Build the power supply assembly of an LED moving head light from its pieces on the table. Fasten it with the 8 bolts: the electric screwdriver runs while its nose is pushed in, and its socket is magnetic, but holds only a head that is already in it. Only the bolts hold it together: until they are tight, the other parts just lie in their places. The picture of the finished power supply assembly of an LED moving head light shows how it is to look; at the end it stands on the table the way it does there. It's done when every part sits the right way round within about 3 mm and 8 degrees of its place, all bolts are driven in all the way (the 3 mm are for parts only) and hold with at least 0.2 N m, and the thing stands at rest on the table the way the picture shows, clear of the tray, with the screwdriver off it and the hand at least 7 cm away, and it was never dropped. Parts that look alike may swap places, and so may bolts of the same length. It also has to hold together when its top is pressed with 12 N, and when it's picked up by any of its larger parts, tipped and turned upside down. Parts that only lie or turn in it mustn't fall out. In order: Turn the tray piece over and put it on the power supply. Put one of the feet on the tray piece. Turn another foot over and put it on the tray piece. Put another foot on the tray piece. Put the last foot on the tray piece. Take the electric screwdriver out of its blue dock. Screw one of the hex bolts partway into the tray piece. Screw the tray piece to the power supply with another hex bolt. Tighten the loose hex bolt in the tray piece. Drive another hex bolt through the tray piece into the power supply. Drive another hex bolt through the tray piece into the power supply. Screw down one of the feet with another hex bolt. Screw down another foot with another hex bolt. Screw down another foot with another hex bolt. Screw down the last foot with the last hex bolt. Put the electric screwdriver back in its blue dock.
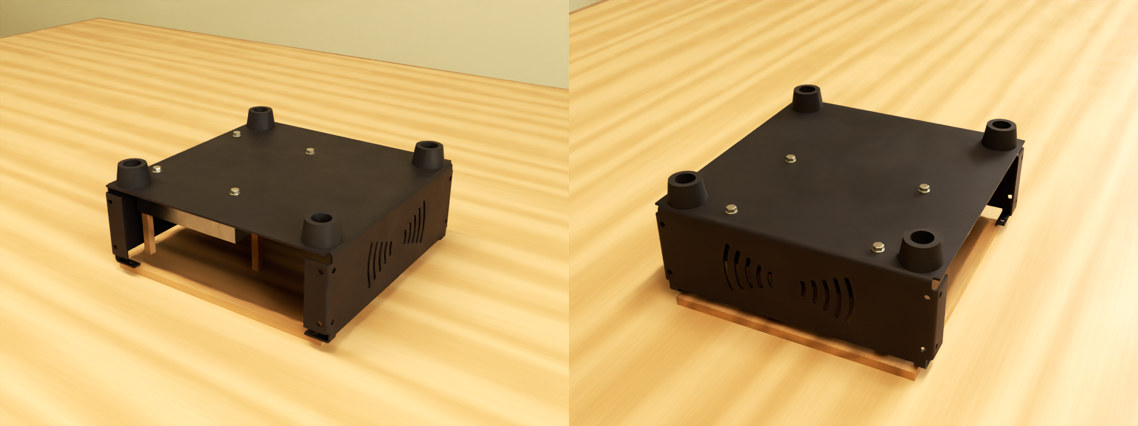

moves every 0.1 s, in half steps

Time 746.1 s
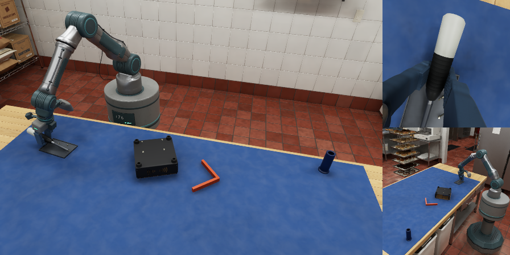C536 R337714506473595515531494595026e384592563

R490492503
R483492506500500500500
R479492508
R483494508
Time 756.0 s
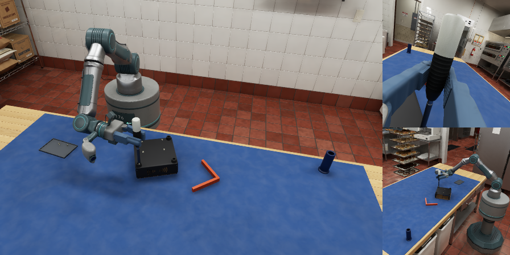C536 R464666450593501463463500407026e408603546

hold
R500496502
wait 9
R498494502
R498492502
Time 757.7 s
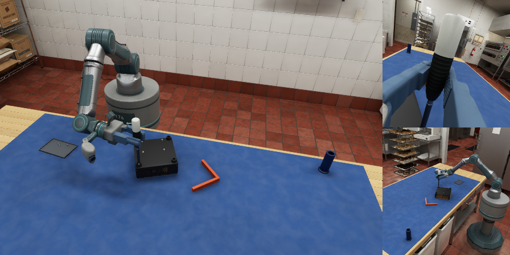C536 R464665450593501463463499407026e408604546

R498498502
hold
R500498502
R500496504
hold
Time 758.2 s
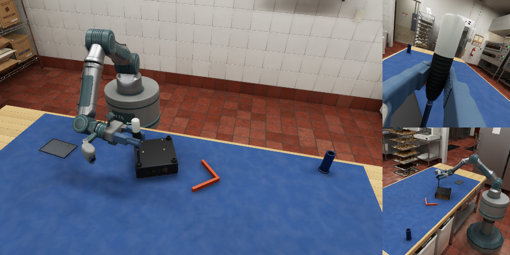C536 R464666450593501463463500407026e408604546

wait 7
R500496502
hold
R500498502
hold
R498498502
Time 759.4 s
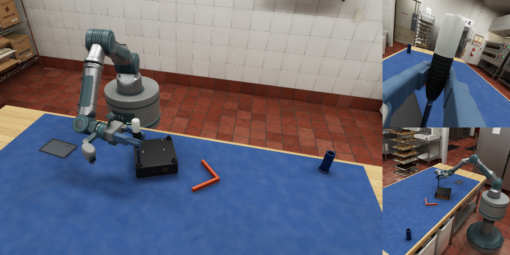C536 R464666450593501463463500407026e408604546

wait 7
R498496504
hold
R498498504
R498498502
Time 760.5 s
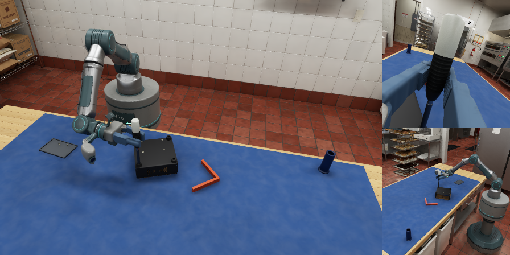C536 R464666450593501463463500407026e408604546

R498498500
hold
R500498502
R502498504
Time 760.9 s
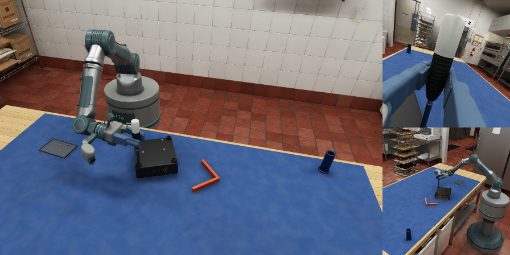C536 R463667449593501463463500407026e408605545

hold
R499498506
hold
R498498504
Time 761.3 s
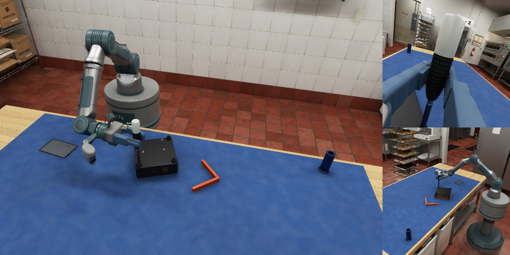C536 R464667450593501463463500407026e408605545

R496498502
hold
hold
R498498500
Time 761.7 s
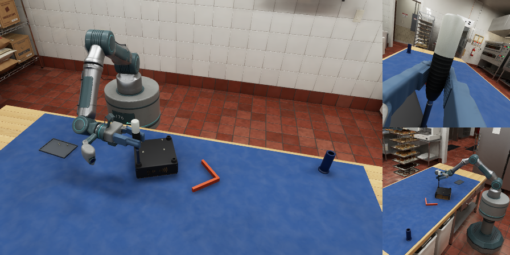C536 R463667450593501463463500407026e408605545

R500498500
hold
R502496502
hold
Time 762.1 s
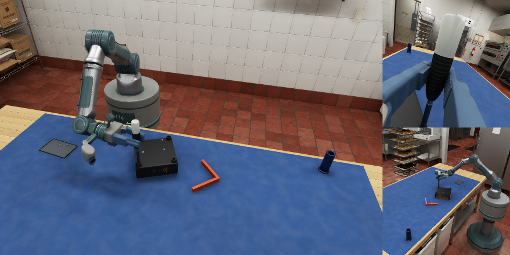C536 R463667450593501463463500407026e408605545

R502496504
hold
R500496504
R498496504
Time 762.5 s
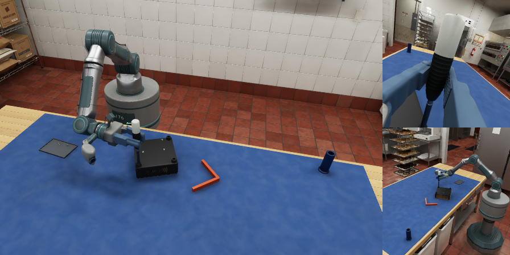C536 R463667450593501463463500407026e408605545

hold
R498496502
hold
hold
R500496502
hold
R500498502
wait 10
R500500504
hold
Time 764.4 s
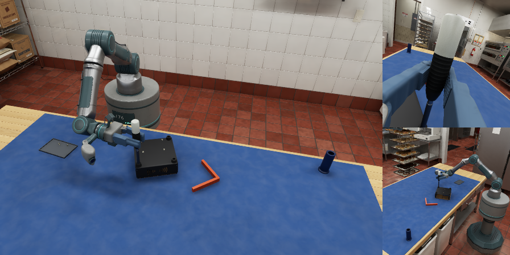C536 R463667450593501463463500407026e408605545

R500504504
R500506502
hold
hold
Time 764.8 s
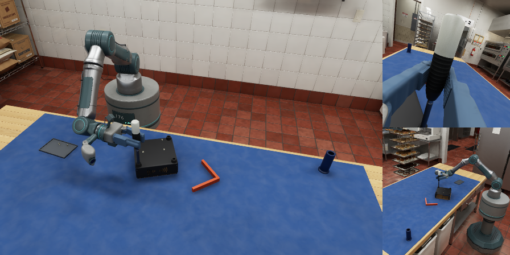C536 R463668450593501463463500407026e408605545

R500504502
hold
hold
hold
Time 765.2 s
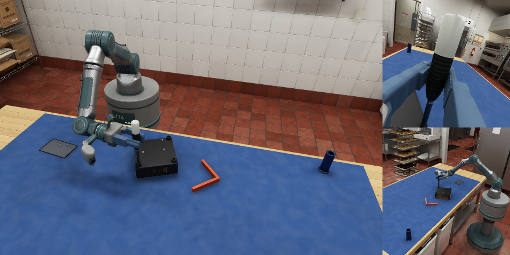C536 R463668450593501463463500407026e408605545

hold
hold
R500504504
hold
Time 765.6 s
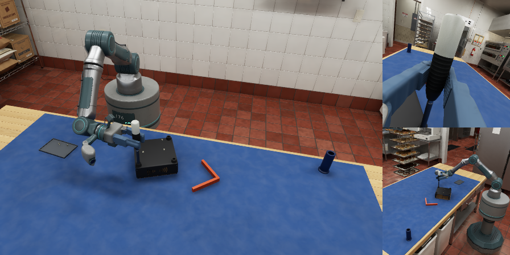C536 R463668450593501463463500407026e408605545

R500504502
hold
hold
hold
